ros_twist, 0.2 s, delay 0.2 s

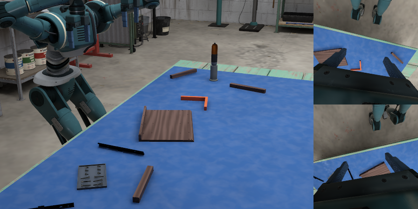R 278 -310 338, 0 1 -100, 0 100 1, 110. L 351 32 367, 0 0 -100, 0 100 0, 110. Base. Camera 1293 -1802 747, -38 85 -37, 92 40 -1

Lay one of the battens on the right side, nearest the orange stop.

right_twist: {linear: {x: 0.000, y: 0.000, z: -0.055}, angular: {x: 0.00, y: 0.00, z: 0.00}}
right_gripper: {position: 0.110}
left_twist: {linear: {x: 0.000, y: 0.000, z: -0.055}, angular: {x: 0.00, y: 0.00, z: 0.00}}
left_gripper: {position: 0.110}
cmd_vel: {linear: {x: 0.000, y: 0.000}, angular: {z: 0.00}}
